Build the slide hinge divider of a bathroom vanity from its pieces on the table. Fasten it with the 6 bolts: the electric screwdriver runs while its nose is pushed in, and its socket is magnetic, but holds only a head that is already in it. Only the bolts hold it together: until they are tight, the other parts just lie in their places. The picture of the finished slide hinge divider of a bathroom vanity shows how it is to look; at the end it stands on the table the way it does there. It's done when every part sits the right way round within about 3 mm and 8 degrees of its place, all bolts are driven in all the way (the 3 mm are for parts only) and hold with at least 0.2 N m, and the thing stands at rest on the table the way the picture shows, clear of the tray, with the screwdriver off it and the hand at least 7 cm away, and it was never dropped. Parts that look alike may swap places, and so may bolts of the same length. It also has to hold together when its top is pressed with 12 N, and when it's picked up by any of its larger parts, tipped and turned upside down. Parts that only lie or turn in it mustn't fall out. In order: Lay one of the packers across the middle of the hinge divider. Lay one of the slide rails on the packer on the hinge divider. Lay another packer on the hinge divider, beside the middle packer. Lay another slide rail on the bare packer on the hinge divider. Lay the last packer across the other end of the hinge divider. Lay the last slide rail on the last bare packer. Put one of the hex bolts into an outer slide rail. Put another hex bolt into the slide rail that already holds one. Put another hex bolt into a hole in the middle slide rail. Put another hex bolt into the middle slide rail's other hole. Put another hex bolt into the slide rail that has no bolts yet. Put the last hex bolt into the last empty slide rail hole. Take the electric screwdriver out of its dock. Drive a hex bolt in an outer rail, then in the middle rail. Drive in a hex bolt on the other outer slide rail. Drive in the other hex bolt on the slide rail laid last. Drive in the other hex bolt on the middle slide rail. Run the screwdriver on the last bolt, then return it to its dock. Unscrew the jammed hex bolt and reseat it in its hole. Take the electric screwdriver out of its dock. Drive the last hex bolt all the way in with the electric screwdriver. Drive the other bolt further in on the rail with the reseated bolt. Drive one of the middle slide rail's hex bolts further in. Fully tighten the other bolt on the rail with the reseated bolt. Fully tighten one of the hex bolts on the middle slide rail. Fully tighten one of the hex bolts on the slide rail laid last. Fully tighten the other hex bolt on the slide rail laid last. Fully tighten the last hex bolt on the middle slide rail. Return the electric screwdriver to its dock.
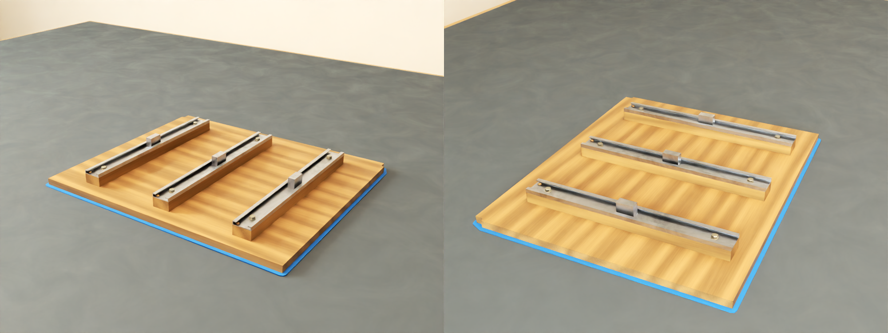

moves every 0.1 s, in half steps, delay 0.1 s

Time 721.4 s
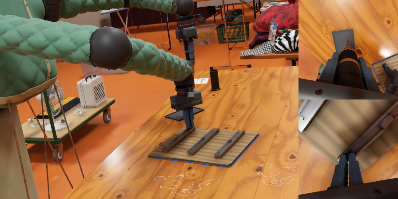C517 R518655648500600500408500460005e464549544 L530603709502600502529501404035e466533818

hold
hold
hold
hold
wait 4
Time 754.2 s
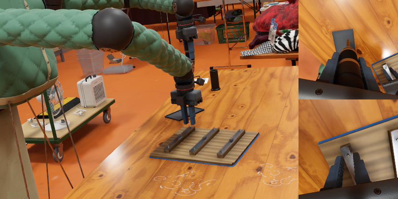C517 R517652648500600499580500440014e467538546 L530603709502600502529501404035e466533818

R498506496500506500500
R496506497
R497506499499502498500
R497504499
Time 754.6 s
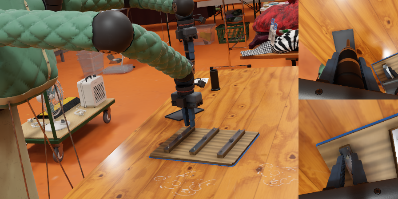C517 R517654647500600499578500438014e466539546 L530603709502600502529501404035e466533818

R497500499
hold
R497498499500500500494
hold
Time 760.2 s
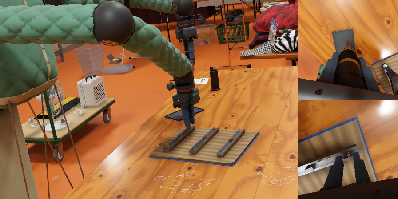C517 R517652647501600500563499578020e468534548 L530603709502600502529501404035e466533818

hold
hold
hold
hold
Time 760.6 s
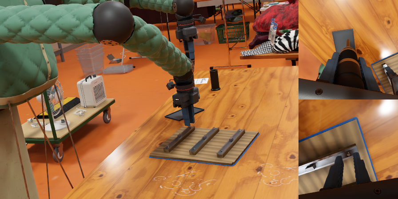C517 R517652647501600500563499578020e468533548 L530603709502600502529501404035e466533818

hold
hold
hold
hold
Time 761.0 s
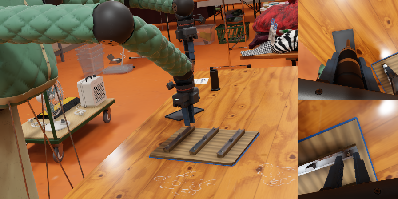C517 R517652647501600500563499578020e468533548 L530603709502600502529501404035e466533818

hold
hold
hold
hold
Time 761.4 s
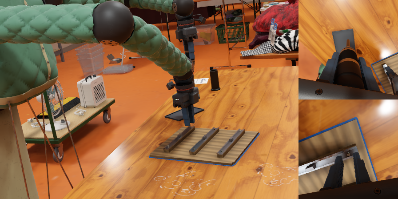C517 R517652647501600500563499578020e468533548 L530603709502600502529501404035e466533818

hold
hold
hold
hold
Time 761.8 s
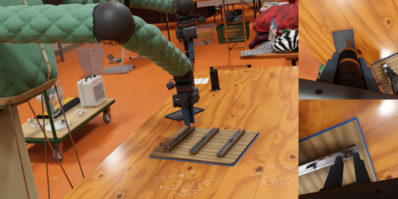C517 R517652647501600500563499578020e468533548 L530603709502600502529501404035e466533818

hold
hold
hold
hold
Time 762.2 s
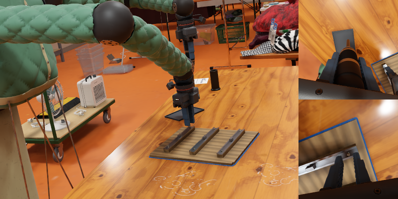C517 R517652647501600500563499578020e468533548 L530603709502600502529501404035e466533818

hold
hold
hold
hold
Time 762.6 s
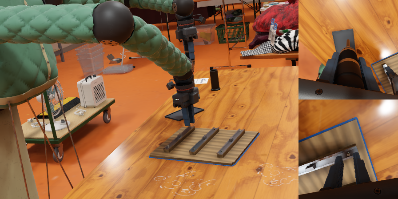C517 R517652647501600500563499578020e468533548 L530603709502600502529501404035e466533818

hold
hold
hold
hold
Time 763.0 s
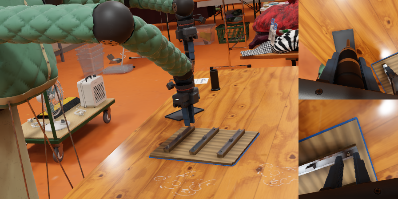C517 R517652647501600500563499578020e468533548 L530603709502600502529501404035e466533818

hold
hold
hold
hold
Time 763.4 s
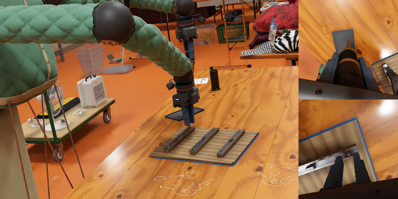C517 R517652647501600500563499578020e468533548 L530603709502600502529501404035e466533818

hold
hold
hold
hold
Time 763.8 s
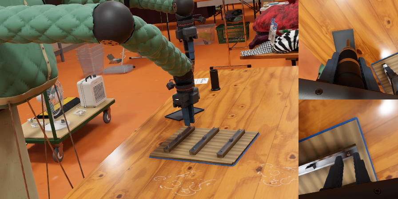C517 R517652647501600500563499578020e468533548 L530603709502600502529501404035e466533818

hold
hold
hold
hold
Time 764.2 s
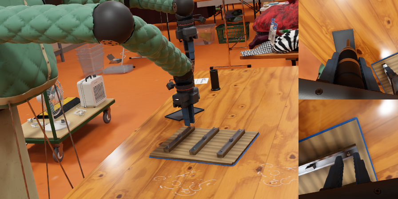C517 R517652647501600500563499578020e468533548 L530603709502600502529501404035e466533818

hold
hold
hold
hold
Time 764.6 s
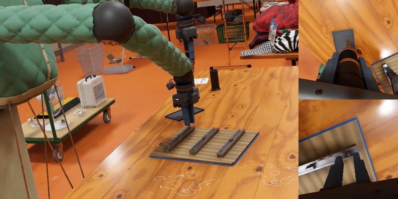C517 R517652647501600500563499578020e468533548 L530603709502600502529501404035e466533818

hold
hold
hold
hold
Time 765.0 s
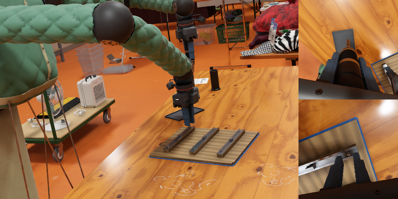C517 R517652647501600500563499578020e468533548 L530603709502600502529501404035e466533818

hold
hold
hold
hold
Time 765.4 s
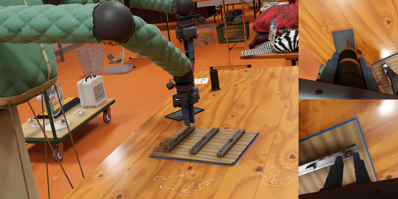C517 R517652647501600500563499578020e468533548 L530603709502600502529501404035e466533818

hold
hold
hold
hold
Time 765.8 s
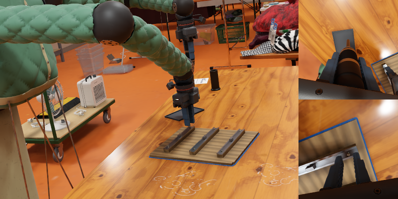C517 R517652647501600500563499578020e468533548 L530603709502600502529501404035e466533818

hold
hold
hold
hold
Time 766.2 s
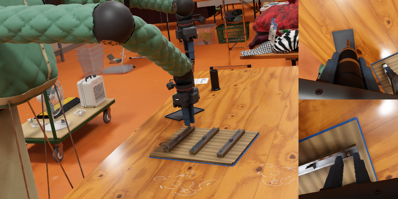C517 R517652647501600500563499578020e468533548 L530603709502600502529501404035e466533818

hold
hold
hold
hold
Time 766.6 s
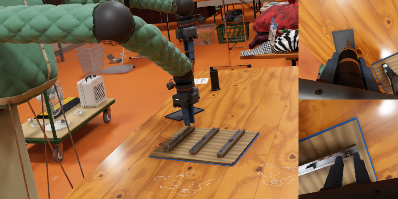C517 R517652647501600500563499578020e468533548 L530603709502600502529501404035e466533818

hold
hold
hold
hold
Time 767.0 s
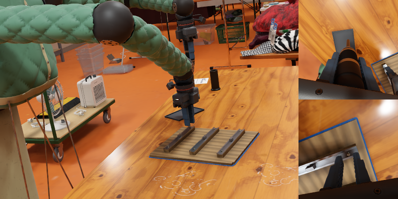C517 R517652647501600500563499578020e468533548 L530603709502600502529501404035e466533818

R497498499500508500516
R497498499500522500500e504508512
R497496499500534500500
R498496501500538500500
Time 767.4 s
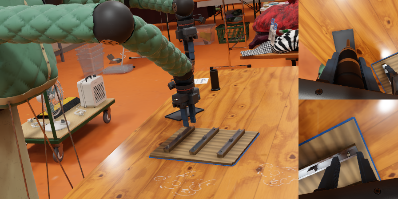C517 R517652647501600500571499570036e468533548 L530603709502600502529501404035e466534818

R497498499500538500500
R497498499500538500500
R499496498502538499500
R497496499502538499500
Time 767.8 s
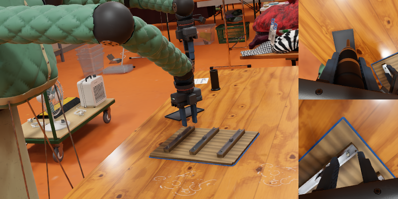C517 R517652647501600500590500544036e468534548 L530603709502600502529501404035e466534818

R497496499500538500500
R497496499500538500500
R497496499500538500500
R497498499499538498500
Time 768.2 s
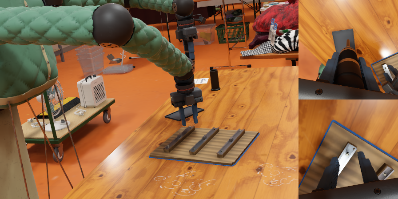C517 R517652647500600500598500521036e467535547 L530603709502600502529501404035e466534818

R496498502499538498500e505508513
R496498502500538500500 Le508500494
R497496499500538500500
R497494499500538500500
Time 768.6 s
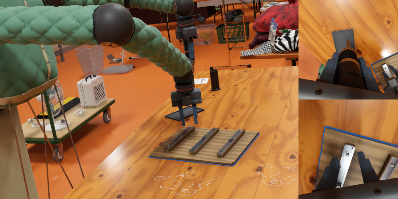C517 R517652648501600499599499489036e467534548 L530602709502600502529501404035e466533818

R495498498500538500500
R497496499500538500500
R497496499500538500500
R497496499500538500500
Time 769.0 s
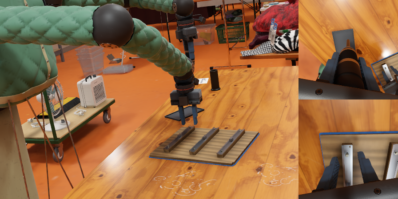C517 R517652648500600499593500464036e467535547 L530603709502600502529501404035e466533818

R497498499500530500500
R497498499
hold
hold
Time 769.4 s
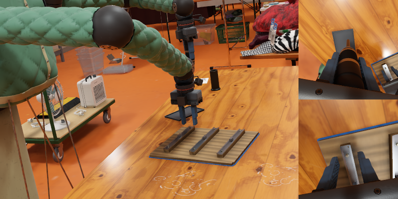C517 R517652648500600499586500449036e467536547 L530603709502600502529501404035e466533818

hold
hold
hold
hold
